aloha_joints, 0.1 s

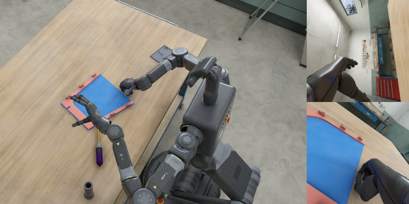R joints 73 31 -81 109 28 -94 95, 524 -100 -8, 5 4 -100, 94 -35 3, 0, tips 18 44 103, 20 50 104, 7 43 70, -10 41 62, -21 40 56. L joints 92 84 -71 127 19 -34 19, 558 335 326, 88 33 -33, -46 75 -48, 96, tips 15 12 123, 21 -106 124, 4 -107 125, -13 -107 121, -27 -101 104. Torso joints 188. Base. Camera 1 1030 1631, 17 -57 -80, -89 -44 12
[1.614, 1.461, -1.248, 2.216, 0.340, -0.592, 0.338, 1.00, 0.015, 0.012, 0.123, 0.021, -0.106, 0.124, 0.004, -0.107, 0.125, -0.013, -0.107, 0.121, -0.027, -0.101, 0.104, 1.278, 0.538, -1.413, 1.904, 0.497, -1.635, 1.658, 0.00, 0.018, 0.044, 0.103, 0.020, 0.050, 0.104, 0.007, 0.043, 0.070, -0.010, 0.041, 0.062, -0.021, 0.040, 0.056, 0.188, 0.000, 0.000, 0.000]

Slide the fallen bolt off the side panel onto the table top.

[1.614, 1.462, -1.248, 2.216, 0.340, -0.592, 0.338, 1.00, 0.015, 0.012, 0.123, 0.021, -0.106, 0.124, 0.004, -0.107, 0.125, -0.013, -0.106, 0.121, -0.029, -0.105, 0.102, 1.281, 0.540, -1.411, 1.907, 0.500, -1.639, 1.655, 0.00, 0.018, 0.040, 0.103, 0.020, 0.054, 0.104, 0.007, 0.043, 0.070, -0.010, 0.041, 0.062, -0.021, 0.040, 0.056, 0.188, 0.000, 0.000, 0.000]
